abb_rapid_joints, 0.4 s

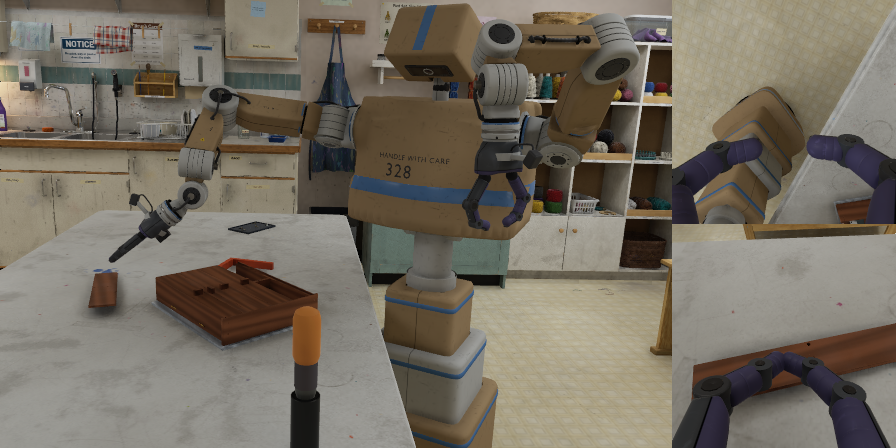R joints 114 58 -148 97 -47 -43 -87, 464 -618 101, 47 -61 -64, -83 -54 -10, 0, tips 0 -6 145, 0 4 146. L joints 134 21 -118 89 -84 37 -62, 415 245 282, -1 5 -100, 84 -53 -4, 32, tips 0 25 131, 0 -24 131. Torso joints 452. Base. Camera 1395 468 506, -86 -46 -23, -48 88 3
T_ROB_R: MoveAbsJ [114.0,58.4,-147.7,96.5,-47.0,-43.3,-86.7], vmax, fine, tool0;
T_ROB_R: g_MoveTo 0.0;
T_ROB_R: Set_thumb [0.0,-5.7,145.3];
T_ROB_R: Set_index [0.0,4.0,146.3];
T_ROB_L: MoveAbsJ [133.5,21.2,-117.8,89.4,-83.9,37.3,-62.5], vmax, fine, tool0;
T_ROB_L: g_MoveTo 32.2;
T_ROB_L: Set_thumb [0.0,25.0,130.6];
T_ROB_L: Set_index [0.0,-23.8,130.7];
Set_torso [452.3];
Set_base [0.0,0.0,0.0];

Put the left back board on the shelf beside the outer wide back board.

T_ROB_R: MoveAbsJ [112.8,71.2,-148.0,94.9,-23.5,-43.2,-125.6], vmax, fine, tool0;
T_ROB_R: Set_thumb [0.0,21.3,127.8];
T_ROB_R: Set_index [0.0,-35.1,116.5];
T_ROB_L: MoveAbsJ [133.4,21.2,-117.9,89.4,-83.8,37.2,-62.6], vmax, fine, tool0;
T_ROB_L: g_MoveTo 32.8;
T_ROB_L: Set_index [0.0,-24.0,130.9];
